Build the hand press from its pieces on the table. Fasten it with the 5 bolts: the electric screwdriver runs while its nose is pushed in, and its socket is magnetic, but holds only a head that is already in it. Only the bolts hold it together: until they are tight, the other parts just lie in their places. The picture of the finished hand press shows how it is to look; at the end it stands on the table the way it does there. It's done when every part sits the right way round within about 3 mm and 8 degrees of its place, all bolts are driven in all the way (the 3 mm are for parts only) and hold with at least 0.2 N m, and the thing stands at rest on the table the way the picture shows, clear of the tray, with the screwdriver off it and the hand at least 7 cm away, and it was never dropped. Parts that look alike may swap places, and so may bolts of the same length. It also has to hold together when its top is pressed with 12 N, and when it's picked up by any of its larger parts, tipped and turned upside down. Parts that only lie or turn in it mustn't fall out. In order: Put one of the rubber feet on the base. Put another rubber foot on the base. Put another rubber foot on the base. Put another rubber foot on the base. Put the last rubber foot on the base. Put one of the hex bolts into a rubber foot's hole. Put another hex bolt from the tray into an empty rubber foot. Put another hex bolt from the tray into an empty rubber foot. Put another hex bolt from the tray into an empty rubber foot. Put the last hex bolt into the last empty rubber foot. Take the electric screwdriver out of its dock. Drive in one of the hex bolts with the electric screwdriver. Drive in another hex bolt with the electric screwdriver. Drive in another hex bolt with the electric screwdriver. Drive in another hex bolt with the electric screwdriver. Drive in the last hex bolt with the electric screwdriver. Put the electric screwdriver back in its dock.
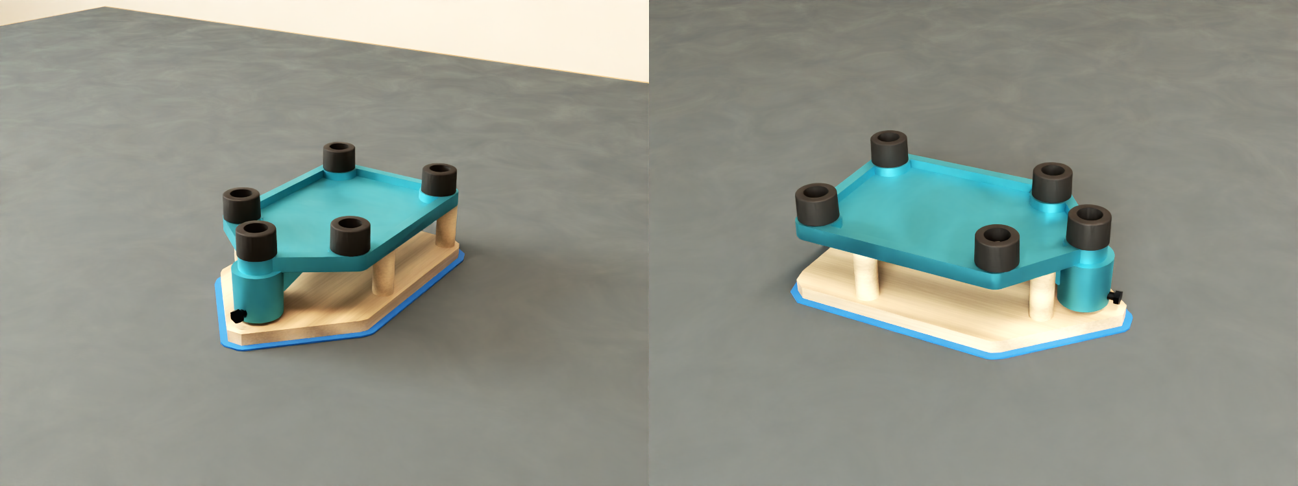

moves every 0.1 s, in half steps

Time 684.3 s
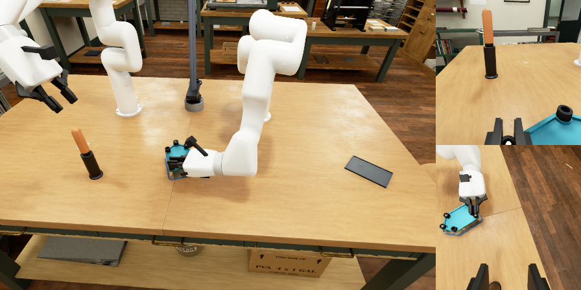C540 R403581386554582481467500406041e386528503 L462649402405519524524500597011e542553449

hold
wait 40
L502496500
L506488501498500498500
L520476501497500492500
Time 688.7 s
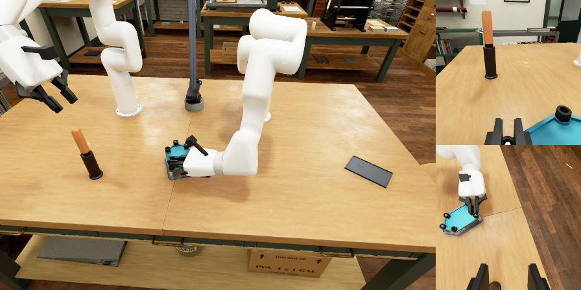C540 R403581386554582481467500406041e386528503 L463648402405520524524501597011e542552450

L534466503496500483500
L556462506494500475500
L573462511492502469500
L596468510491500462500
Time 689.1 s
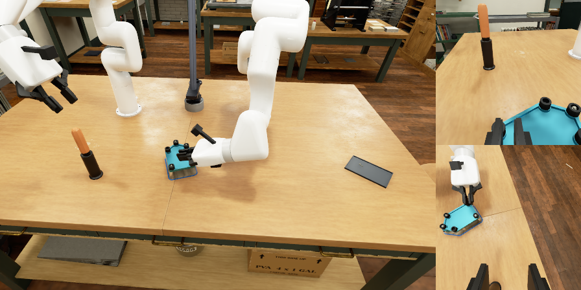C540 R403581386554582481467500406041e386528503 L474641403409536523524501597011e545542461

L600474509490500460500
L605484511490500458500
L605488511490500458500
L608492510492496458500
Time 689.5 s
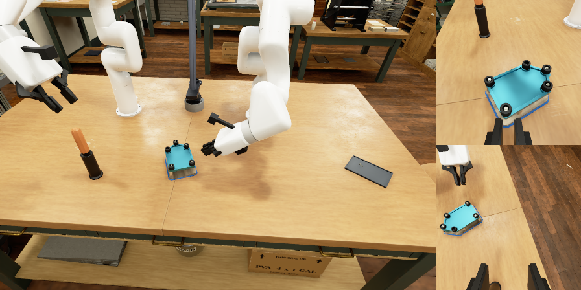C540 R403581386554582481467500406041e386528503 L492637405421559519524501597011e549532477

L606494509492492458500
L608498510494480459500
L608498508496470461500
L608500508500456462500
